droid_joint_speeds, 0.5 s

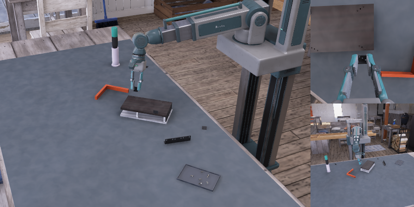R joints 13 80 54 52 14 -73 115, 632 -83 94, 18 20 -96, 75 -66 1, 20. Torso joints 680. Base. Camera 1324 1510 1097, -38 -75 -54, -90 44 2

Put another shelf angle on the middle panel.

[-0.04, -0.04, 0.009, 0.009, 0.05, 0.07, 0.02, 0.88, 0.000, 0.000, 0.000, 0.000]
